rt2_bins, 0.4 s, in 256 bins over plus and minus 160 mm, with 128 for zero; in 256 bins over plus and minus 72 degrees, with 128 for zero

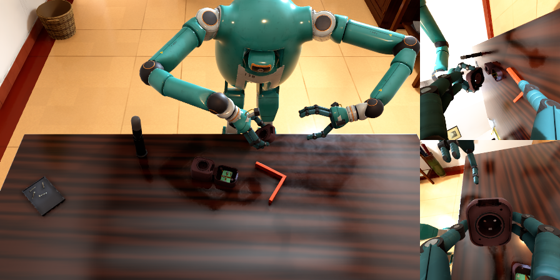R 501 -21 942, 0 73 -68, 100 -6 -6, 69, tips 0 -44 146, 12 43 146, -12 43 146. L 449 151 940, 1 -92 -40, 20 39 -90, 101, tips 0 60 146, 12 -59 147, -12 -59 147. Base. Camera 1345 -216 1935, -64 0 -77, -1 100 1

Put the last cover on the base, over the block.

0 157 80 103 97 131 121 145 128 128 128 128 128 128 128 128 128 123 146 119 175 121 118 50 128 128 128 128 128 128 128 128 128 128 128 128
